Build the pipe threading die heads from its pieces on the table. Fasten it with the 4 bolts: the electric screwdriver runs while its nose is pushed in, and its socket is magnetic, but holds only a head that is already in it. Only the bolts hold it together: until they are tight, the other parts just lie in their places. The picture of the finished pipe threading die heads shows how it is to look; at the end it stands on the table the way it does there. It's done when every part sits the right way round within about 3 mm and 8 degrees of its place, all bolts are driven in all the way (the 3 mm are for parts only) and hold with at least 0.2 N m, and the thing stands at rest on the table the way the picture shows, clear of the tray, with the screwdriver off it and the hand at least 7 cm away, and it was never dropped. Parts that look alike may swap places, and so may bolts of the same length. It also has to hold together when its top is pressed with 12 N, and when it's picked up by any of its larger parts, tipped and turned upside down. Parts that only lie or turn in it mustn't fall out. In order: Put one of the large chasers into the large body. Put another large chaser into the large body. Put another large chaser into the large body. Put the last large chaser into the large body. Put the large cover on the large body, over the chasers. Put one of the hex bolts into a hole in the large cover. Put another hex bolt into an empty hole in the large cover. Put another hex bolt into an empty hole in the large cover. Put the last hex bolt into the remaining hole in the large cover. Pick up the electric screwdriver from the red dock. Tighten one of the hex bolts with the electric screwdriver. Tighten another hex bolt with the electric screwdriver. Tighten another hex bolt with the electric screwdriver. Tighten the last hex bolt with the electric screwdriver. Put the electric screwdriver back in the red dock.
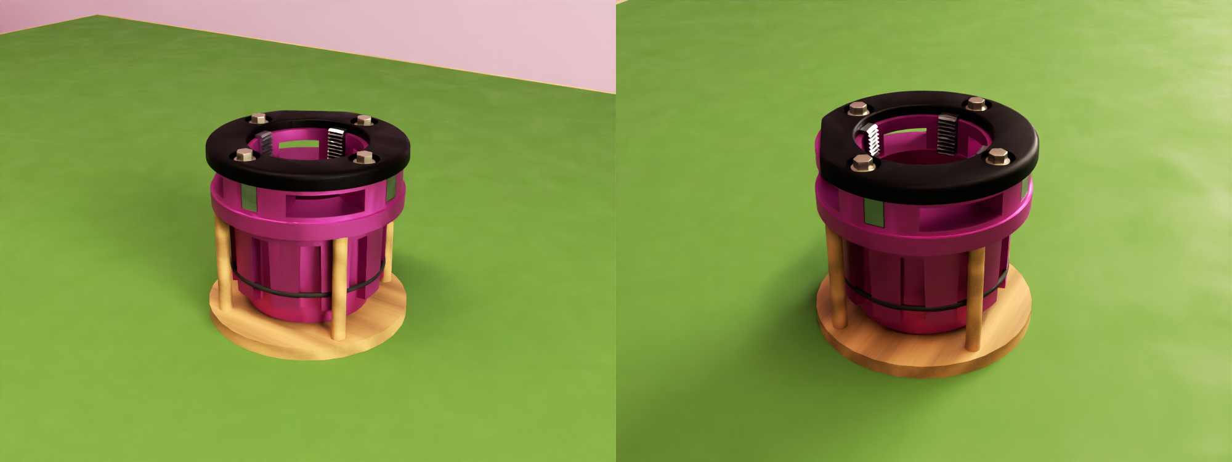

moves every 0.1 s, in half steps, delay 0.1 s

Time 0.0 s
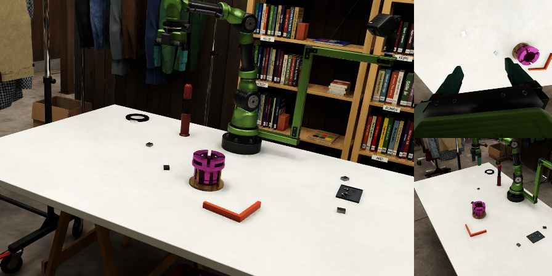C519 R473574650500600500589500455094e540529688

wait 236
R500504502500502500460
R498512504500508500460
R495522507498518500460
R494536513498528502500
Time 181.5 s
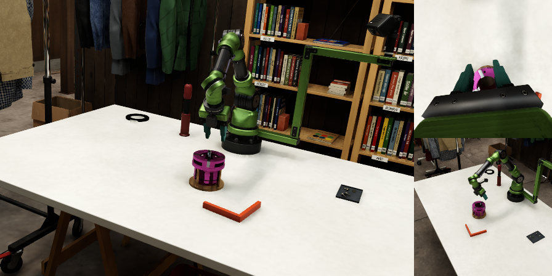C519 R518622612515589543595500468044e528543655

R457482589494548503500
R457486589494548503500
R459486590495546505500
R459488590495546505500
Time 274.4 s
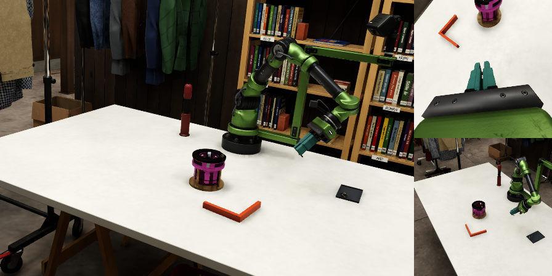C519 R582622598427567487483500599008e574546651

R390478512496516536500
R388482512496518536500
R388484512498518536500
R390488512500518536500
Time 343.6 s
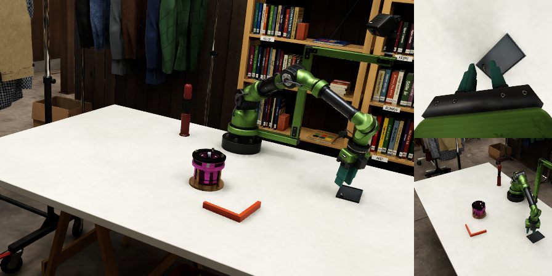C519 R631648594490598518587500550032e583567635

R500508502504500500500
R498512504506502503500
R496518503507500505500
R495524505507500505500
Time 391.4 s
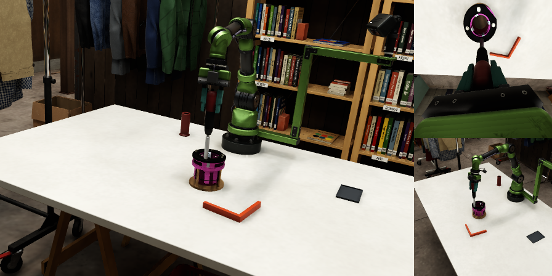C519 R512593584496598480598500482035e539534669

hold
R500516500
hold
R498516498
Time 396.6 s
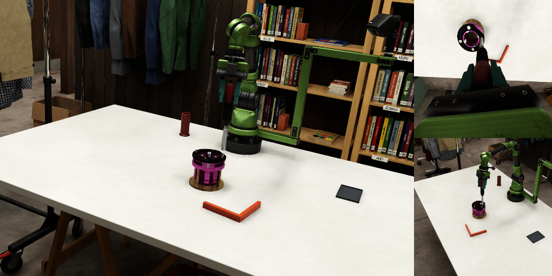C519 R526587592497598482598500483035e546530679

R499508492
R499512490
R499512494
R500510500
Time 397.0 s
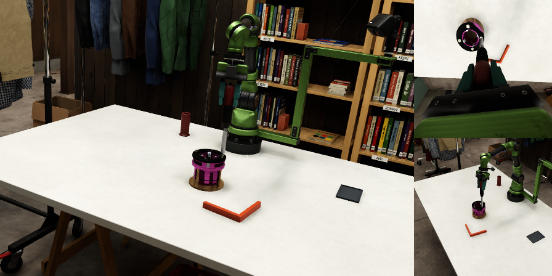C519 R525589591497598482598500483035e545530677

R500510502
R500512500
R500512500
R500516500
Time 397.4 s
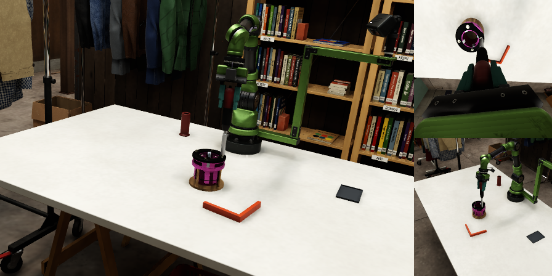C519 R525591591496598482598500483035e545530677

R500516500
hold
R500510500
R500512500
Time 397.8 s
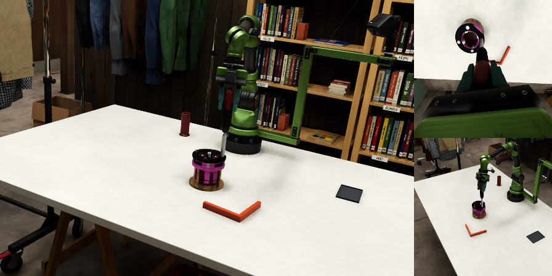C519 R525592591497598482598500483035e545530677

R500514500
hold
R500514498
R500516498
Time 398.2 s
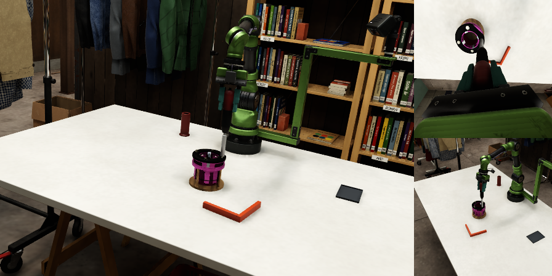C519 R525593591496598482598500483035e545530677

hold
hold
hold
hold
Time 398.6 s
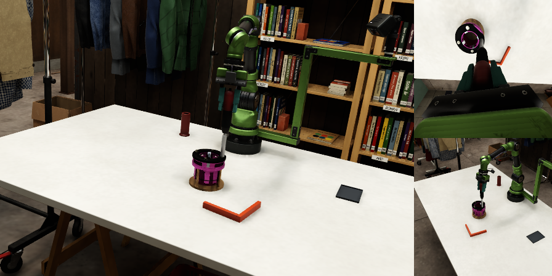C519 R526593591496598482598500483035e545530677

R498516500
hold
hold
hold
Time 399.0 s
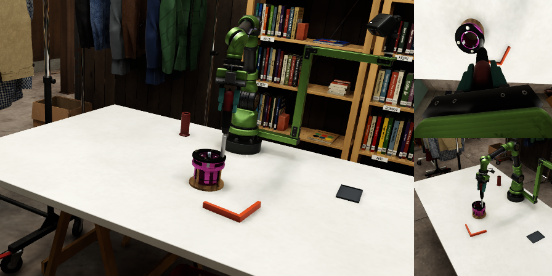C519 R525593591497598482598500483035e545530677

hold
R500514500
R500516500
hold
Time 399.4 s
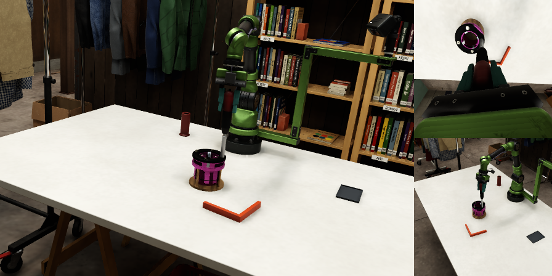C519 R525594591497598482598500483035e545530677

hold
hold
hold
R500516500
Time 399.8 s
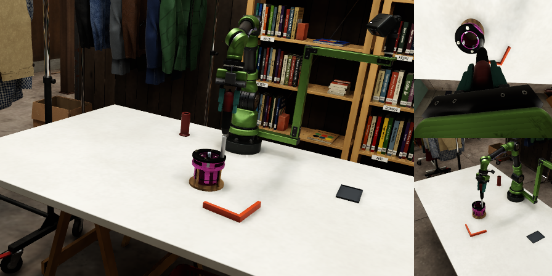C519 R525594591497598482598500483035e545530677

hold
hold
hold
R498516500
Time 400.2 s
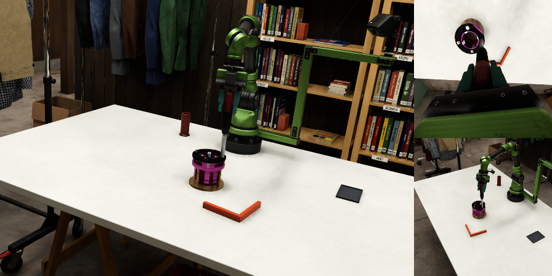C519 R526594591496598482599500483035e545530677

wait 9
R500512500
R500506500
R500494500
R498482500
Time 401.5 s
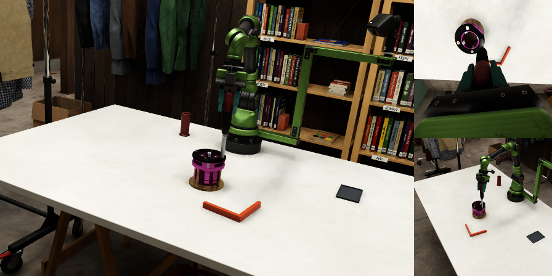C519 R525594591497598482598500483035e545530677

R494470501
R488450502
R472442511
R455442519
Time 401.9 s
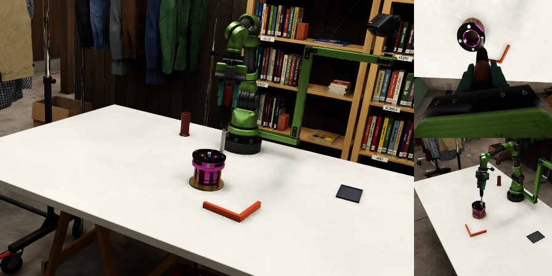C519 R524588591497598482598500483035e545530677

R439460525500500498500
R430486526
R435516522502500500500
R450534516
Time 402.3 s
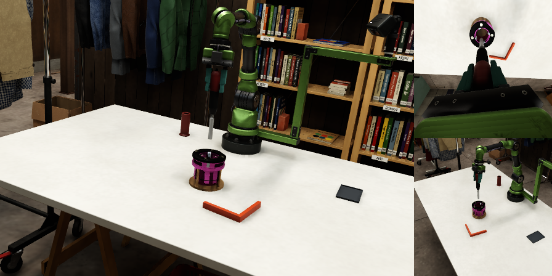C519 R512580596498598482598499483035e543530678

R470532510
R487520506
R498510502
hold
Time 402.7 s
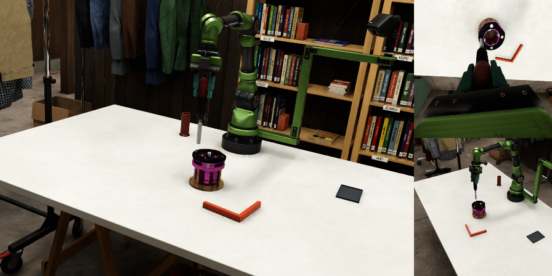C519 R504586599497598482598500483035e542531678

R500498500
hold
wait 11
R499504494
R499508490
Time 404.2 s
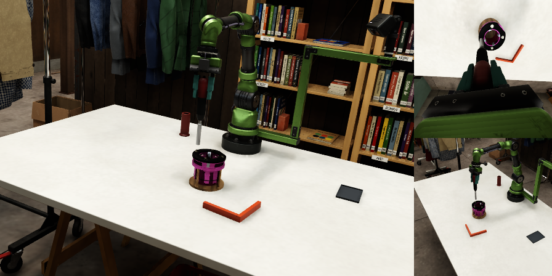C519 R504587598497598482598500483035e541531677

R501512492
R500512496
R500512500
R500512500
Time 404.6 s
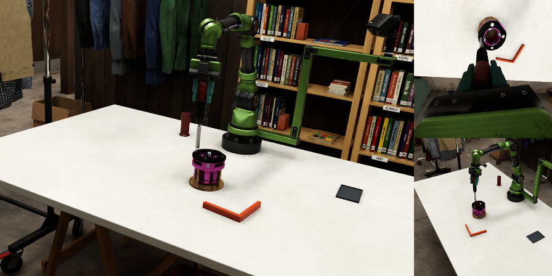C519 R504589597497598482598500483035e541531677

R500512500
R500512500
R500516500
R500516500
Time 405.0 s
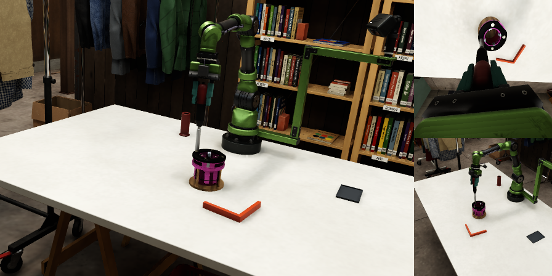C519 R504592597497598483598500483035e541531677

R500512500
R500512500
R500512500
R500512500
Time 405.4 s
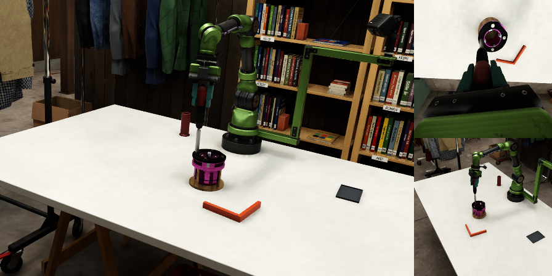C519 R504593597497598483598500483035e541531676

R500514500
R500514500
R500514500
R500516500
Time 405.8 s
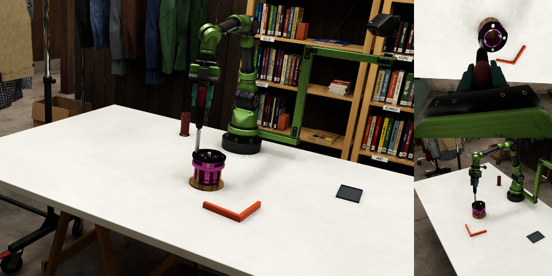C519 R504593597497598483598500483035e541531676

hold
hold
hold
hold
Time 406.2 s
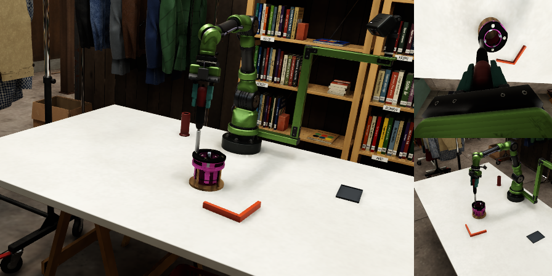C519 R504593597497598483598500483035e541531676

R500514500
R500514500
R500516500
hold
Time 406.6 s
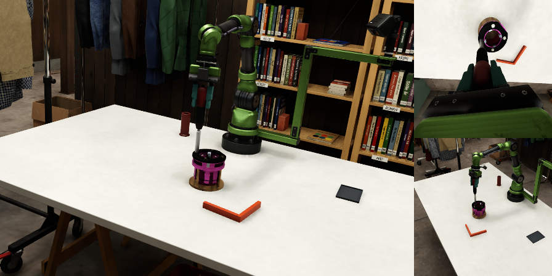C519 R504594597497598483598500483035e541531676

hold
hold
hold
R500516500
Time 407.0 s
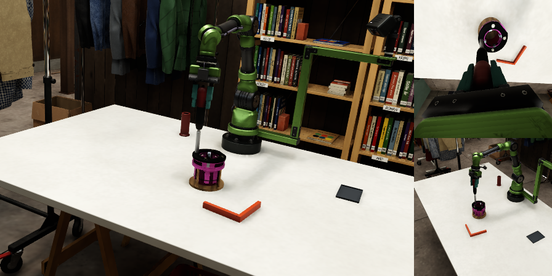C519 R504594597497598483598500483035e541531676

hold
hold
hold
R500516500
